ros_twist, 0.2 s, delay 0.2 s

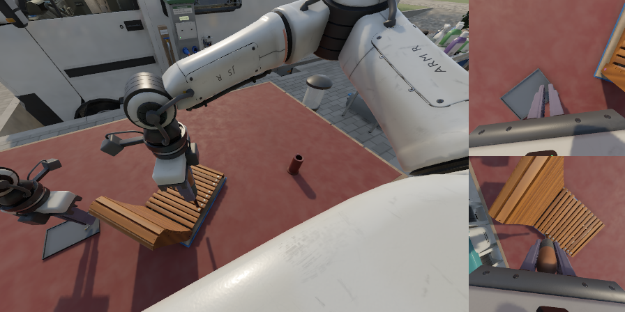R 372 -11 175, 0 0 -100, 95 -30 0, 33. L 489 322 37, 4 -3 -100, -39 -92 1, 10. Base. Head -25 50. Camera 140 -33 554, 58 -27 -77, -42 -91 0

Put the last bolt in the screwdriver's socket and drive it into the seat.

right_twist: {linear: {x: 0.000, y: 0.000, z: 0.000}, angular: {x: 0.00, y: 0.00, z: 0.00}}
right_gripper: {position: 0.000}
left_twist: {linear: {x: -0.005, y: 0.003, z: -0.006}, angular: {x: -0.04, y: 0.02, z: 0.73}}
left_gripper: {position: 0.010}
cmd_vel: {linear: {x: 0.000, y: 0.000}, angular: {z: 0.00}}
head: {pan: 0.00, tilt: 0.00}
